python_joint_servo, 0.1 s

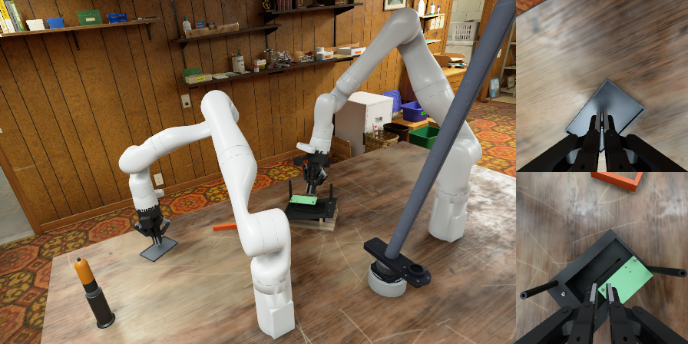R joints 12 32 -27 109 -5 35 60, 396 -27 124, -6 30 -95, 100 1 -6, 12. L joints 10 63 66 90 -61 68 -88, 543 538 39, 0 0 -100, -39 -92 0, 1. Camera -446 567 708, 82 -37 -44, -45 -89 -9
right.servo_j([0.201, 0.561, -0.467, 1.902, -0.088, 0.605, 1.049])
right.gripper.move(0.012)
left.servo_j([0.182, 1.103, 1.144, 1.579, -1.066, 1.192, -1.543])
left.gripper.move(0.001)

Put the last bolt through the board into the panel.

right.servo_j([0.020, 0.659, -0.619, 1.745, -0.202, 0.802, 1.227])
left.servo_j([0.193, 1.041, 1.146, 1.582, -1.002, 1.224, -1.416])
left.gripper.move(0.000)
